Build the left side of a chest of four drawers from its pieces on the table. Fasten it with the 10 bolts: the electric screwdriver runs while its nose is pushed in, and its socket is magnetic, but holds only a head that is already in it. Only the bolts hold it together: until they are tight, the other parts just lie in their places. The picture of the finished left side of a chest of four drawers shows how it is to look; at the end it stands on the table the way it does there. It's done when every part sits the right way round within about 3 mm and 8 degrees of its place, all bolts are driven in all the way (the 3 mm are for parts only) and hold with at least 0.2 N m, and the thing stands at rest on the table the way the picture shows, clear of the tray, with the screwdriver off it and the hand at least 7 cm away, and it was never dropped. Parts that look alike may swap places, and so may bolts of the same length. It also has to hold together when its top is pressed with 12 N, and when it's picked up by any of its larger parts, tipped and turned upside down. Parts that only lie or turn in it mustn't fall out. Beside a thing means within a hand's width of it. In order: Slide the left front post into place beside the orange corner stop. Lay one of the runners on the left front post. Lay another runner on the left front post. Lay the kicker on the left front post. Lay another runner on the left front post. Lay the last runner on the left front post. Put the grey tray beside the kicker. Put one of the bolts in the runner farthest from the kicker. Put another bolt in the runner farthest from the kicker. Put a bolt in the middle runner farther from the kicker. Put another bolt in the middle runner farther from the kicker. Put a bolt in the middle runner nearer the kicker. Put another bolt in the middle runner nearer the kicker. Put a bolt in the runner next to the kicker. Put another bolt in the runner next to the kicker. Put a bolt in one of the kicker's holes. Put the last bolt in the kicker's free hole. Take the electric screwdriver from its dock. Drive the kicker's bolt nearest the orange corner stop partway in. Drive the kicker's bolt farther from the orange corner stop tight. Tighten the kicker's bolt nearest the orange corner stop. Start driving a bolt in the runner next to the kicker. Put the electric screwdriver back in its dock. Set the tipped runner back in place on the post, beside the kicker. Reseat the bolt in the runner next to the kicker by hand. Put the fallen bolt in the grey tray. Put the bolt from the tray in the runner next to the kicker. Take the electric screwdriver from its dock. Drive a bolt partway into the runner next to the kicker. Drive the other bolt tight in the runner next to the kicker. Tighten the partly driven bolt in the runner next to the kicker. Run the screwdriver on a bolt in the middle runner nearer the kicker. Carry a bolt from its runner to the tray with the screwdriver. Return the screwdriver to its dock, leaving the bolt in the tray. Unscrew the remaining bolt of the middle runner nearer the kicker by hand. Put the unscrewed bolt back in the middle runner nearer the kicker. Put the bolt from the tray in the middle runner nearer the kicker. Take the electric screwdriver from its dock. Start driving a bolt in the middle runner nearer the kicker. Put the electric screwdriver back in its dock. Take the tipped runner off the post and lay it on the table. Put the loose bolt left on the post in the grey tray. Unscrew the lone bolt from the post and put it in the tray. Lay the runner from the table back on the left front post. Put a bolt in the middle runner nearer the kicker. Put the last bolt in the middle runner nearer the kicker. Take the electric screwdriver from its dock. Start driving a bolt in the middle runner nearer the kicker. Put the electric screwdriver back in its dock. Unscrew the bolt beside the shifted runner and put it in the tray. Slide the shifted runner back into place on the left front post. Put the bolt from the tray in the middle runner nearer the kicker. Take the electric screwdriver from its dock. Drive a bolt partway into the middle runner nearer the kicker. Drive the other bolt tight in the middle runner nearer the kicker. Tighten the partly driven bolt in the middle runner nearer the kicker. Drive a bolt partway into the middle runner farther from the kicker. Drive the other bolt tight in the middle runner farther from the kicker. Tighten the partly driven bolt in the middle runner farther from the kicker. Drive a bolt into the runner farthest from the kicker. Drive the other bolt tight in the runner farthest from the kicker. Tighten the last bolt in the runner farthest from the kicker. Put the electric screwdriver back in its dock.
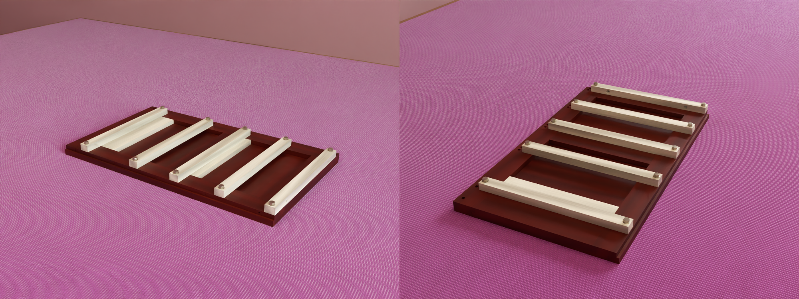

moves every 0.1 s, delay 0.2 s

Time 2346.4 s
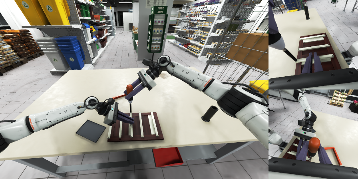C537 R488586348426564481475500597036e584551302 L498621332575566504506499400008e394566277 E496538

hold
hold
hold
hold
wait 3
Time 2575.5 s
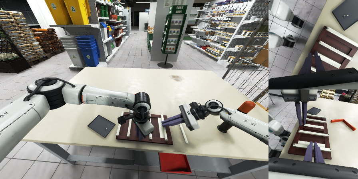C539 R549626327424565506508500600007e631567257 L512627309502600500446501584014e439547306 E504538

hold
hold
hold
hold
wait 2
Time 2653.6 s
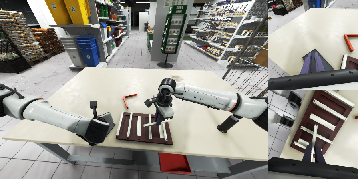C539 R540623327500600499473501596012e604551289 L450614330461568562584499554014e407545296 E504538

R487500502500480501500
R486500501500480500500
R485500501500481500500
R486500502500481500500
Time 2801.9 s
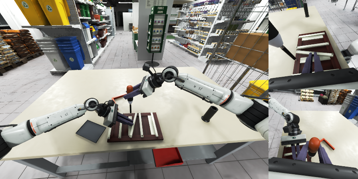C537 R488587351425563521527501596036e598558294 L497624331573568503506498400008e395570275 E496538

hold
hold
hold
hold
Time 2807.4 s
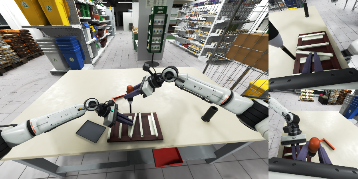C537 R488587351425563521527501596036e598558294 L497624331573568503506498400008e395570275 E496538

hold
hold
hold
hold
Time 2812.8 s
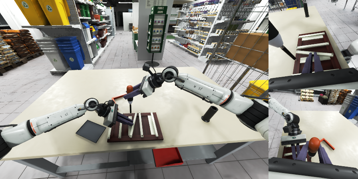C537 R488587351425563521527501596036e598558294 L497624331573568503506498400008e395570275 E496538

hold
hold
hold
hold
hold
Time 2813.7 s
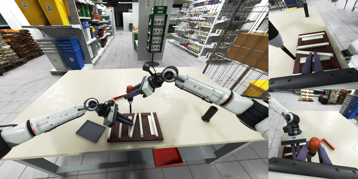C537 R488587351425563521527501596036e598558294 L497624331573568503506498400008e395570275 E496538

hold
hold
hold
hold
hold
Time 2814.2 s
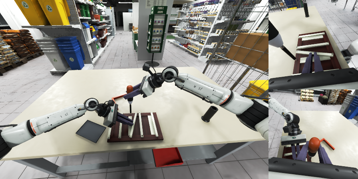C537 R488587351425563521527501596036e598558294 L497624331573568503506498400008e395570275 E496538

hold
hold
hold
hold
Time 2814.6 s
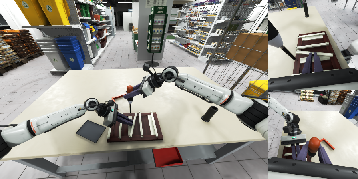C537 R488587351425563521527501596036e598558294 L497624331573568503506498400008e395570275 E496538

hold
hold
hold
hold
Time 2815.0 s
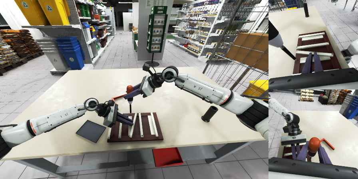C537 R488587351425563521527501596036e598558294 L497624331573568503506498400008e395570275 E496538

hold
hold
hold
hold
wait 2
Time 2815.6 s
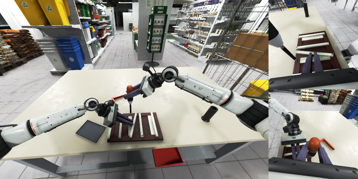C537 R488587351425563521527501596036e598558294 L497624331573568503506498400008e395570275 E496538

hold
hold
hold
hold
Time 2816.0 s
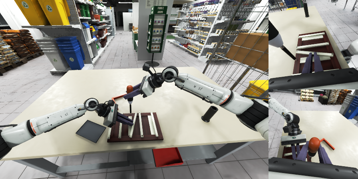C537 R488587351425563521527501596036e598558294 L497624331573568503506498400008e395570275 E496538

hold
hold
hold
hold
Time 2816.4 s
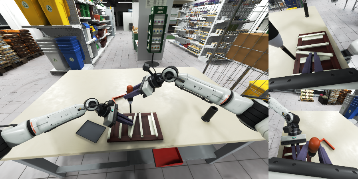C537 R488587351425563521527501596036e598558294 L497624331573568503506498400008e395570275 E496538

hold
hold
hold
hold
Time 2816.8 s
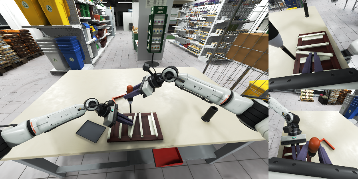C537 R488587351425563521527501596036e598558294 L497624331573568503506498400008e395570275 E496538

hold
hold
hold
hold
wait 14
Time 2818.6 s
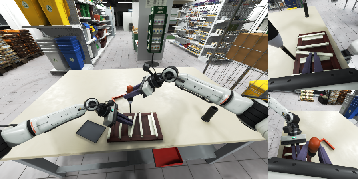C537 R488587351425563521527501596036e598558294 L497624331573568503506498400008e395570275 E496538

hold
hold
hold
hold
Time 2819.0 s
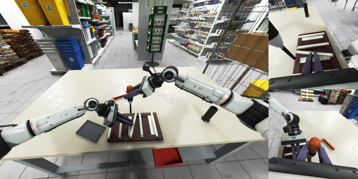C537 R488587351425563521527501596036e598558294 L497624331573568503506498400008e395570275 E496538

hold
hold
hold
hold
hold
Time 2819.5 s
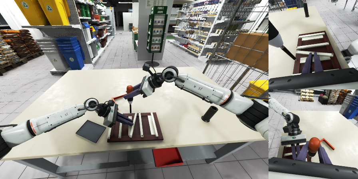C537 R488587351425563521527501596036e598558294 L497624331573568503506498400008e395570275 E496538

hold
hold
hold
hold
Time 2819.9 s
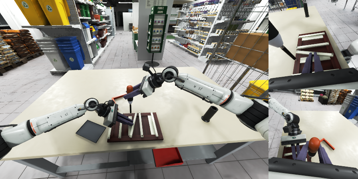C537 R488587351425563521527501596036e598558294 L497624331573568503506498400008e395570275 E496538

hold
hold
hold
hold
hold
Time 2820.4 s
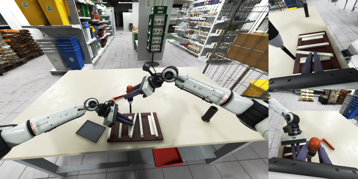C537 R488587351425563521527501596036e598558294 L497624331573568503506498400008e395570275 E496538

hold
hold
hold
hold
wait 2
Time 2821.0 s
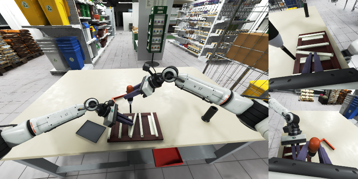C537 R488587351425563521527501596036e598558294 L497624331573568503506498400008e395570275 E496538

hold
hold
hold
hold
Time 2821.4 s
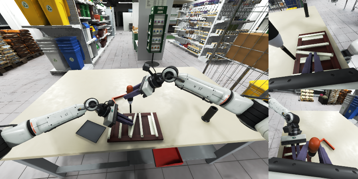C537 R488587351425563521527501596036e598558294 L497624331573568503506498400008e395570275 E496538

hold
hold
hold
hold
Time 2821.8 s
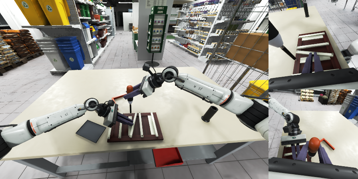C537 R488587351425563521527501596036e598558294 L497624331573568503506498400008e395570275 E496538

hold
hold
hold
hold
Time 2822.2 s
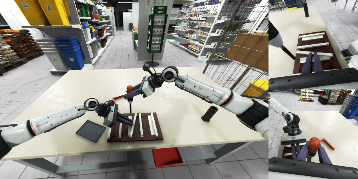C537 R488587351425563521527501596036e598558294 L497624331573568503506498400008e395570275 E496538

hold
hold
hold
hold
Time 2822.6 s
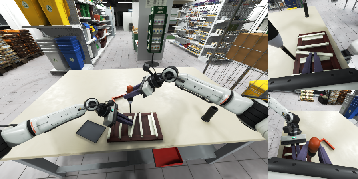C537 R488587351425563521527501596036e598558294 L497624331573568503506498400008e395570275 E496538

hold
hold
hold
hold
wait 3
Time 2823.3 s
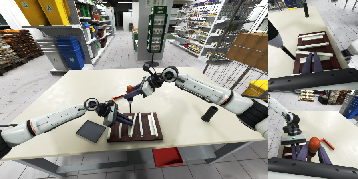C537 R488587351425563521527501596036e598558294 L497624331573568503506498400008e395570275 E496538

hold
hold
hold
hold
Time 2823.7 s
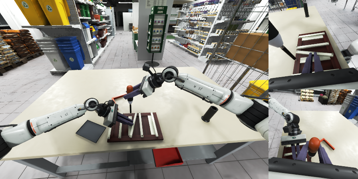C537 R488587351425563521527501596036e598558294 L497624331573568503506498400008e395570275 E496538

hold
hold
hold
hold
hold
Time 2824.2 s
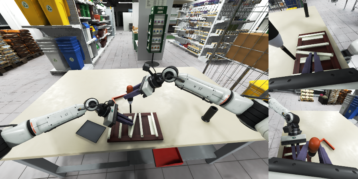C537 R488587351425563521527501596036e598558294 L497624331573568503506498400008e395570275 E496538

hold
hold
hold
hold
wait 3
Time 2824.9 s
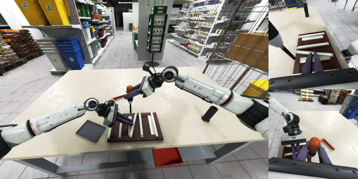C537 R488587351425563521527501596036e598558294 L497624331573568503506498400008e395570275 E496538

hold
hold
hold
hold
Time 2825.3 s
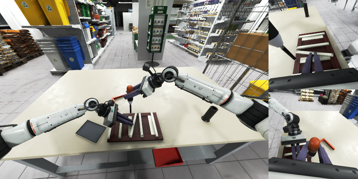C537 R488587351425563521527501596036e598558294 L497624331573568503506498400008e395570275 E496538

hold
hold
hold
hold
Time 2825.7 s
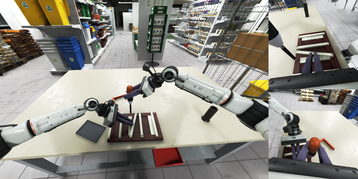C537 R488587351425563521527501596036e598558294 L497624331573568503506498400008e395570275 E496538

hold
hold
hold
hold
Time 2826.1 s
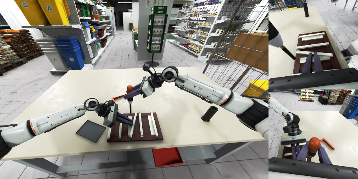C537 R488587351425563521527501596036e598558294 L497624331573568503506498400008e395570275 E496538

hold
hold
L499500500
L496500500
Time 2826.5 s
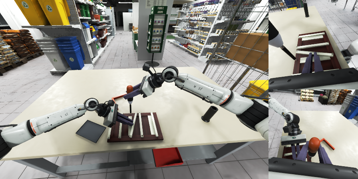C537 R488587351425563521527501596036e598558294 L497624331573568503506498400008e395570275 E496538

L495500500
L496501500
L497502500
L498503500
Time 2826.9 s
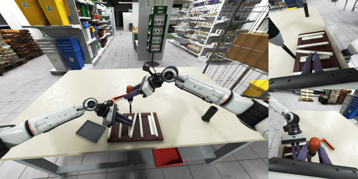C537 R488587351425563521527500596036e598558294 L495624331573568503506498400008e394570275 E496538

L499503500
L499504500
hold
L499505500
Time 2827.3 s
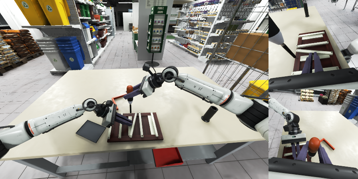C537 R488587351425563521527500596036e598558294 L495624331574567503506499400008e393570274 E496538

hold
hold
hold
hold
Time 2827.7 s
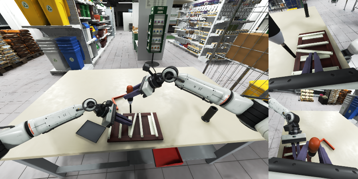C537 R488587351425563521527500596036e598558294 L495624331574567504506499400008e393571274 E496538

hold
hold
hold
R500501500
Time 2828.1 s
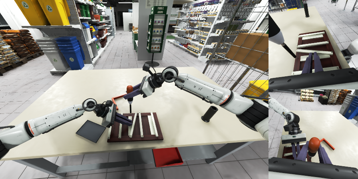C537 R488587351425563521527500596036e598558294 L495624331574567504506499400008e393571274 E496538

R499500500
R499499501
R500498501
R500497500
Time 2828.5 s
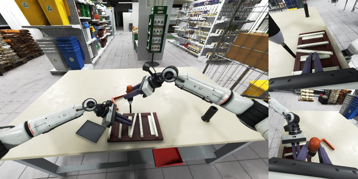C537 R488587351425563521527500596036e598557294 L495624331574567504506499400008e393571274 E496538

R500495500
R500493500
R500490501
R500491500
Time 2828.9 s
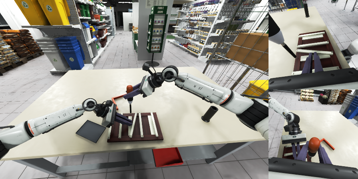C537 R488586351425563521527500596036e598557294 L495624331574567504506499400008e393570274 E496538

R500491500
R500491500
R500491501
hold
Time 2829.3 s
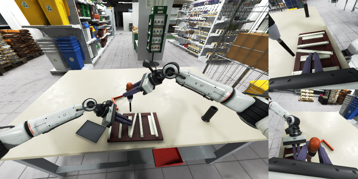C537 R488582351425563521527500596036e598556295 L495624331574567504506499400008e393571274 E496538

R500498500
hold
hold
hold
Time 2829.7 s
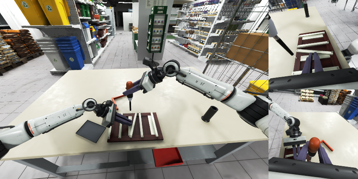C537 R488580351425563521527500596036e598555295 L495624331574567504506499400008e393571274 E496538

hold
hold
hold
hold
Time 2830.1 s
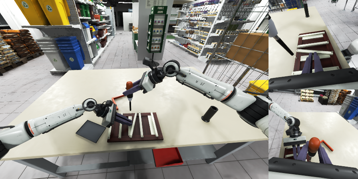C537 R488581351425563521527500596036e598555295 L495624331574567504506499400008e393571274 E496538

hold
hold
hold
hold
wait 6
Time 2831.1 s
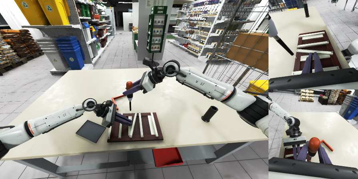C537 R488581351425563521527500596036e598555295 L495624331574567504506499400008e393571274 E496538

hold
hold
hold
hold
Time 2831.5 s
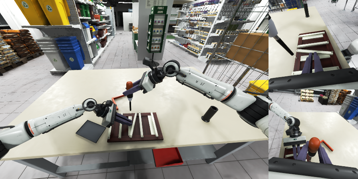C537 R488581351425563521527500596036e598555295 L495624331574567504506499400008e393571274 E496538

hold
hold
hold
hold
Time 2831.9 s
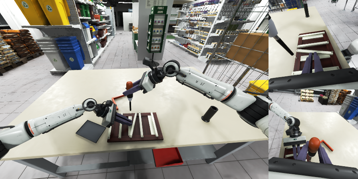C537 R488581351425563521527500596036e598555295 L495624331574567504506499400008e393571274 E496538

hold
hold
hold
hold
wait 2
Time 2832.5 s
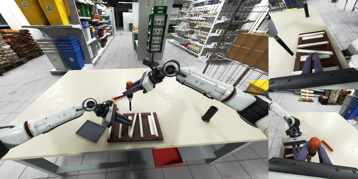C537 R488581351425563521527500596036e598555295 L495624331574567504506499400008e393571274 E496538

hold
hold
hold
hold
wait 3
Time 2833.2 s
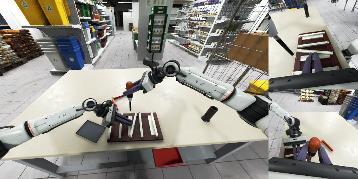C537 R488581351425563521527500596036e598555295 L495624331574567504506499400008e393571274 E496538

hold
hold
hold
hold
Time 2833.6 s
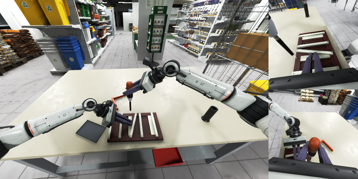C537 R488581351425563521527500596036e598555295 L495624331574567504506499400008e393571274 E496538

hold
hold
hold
hold
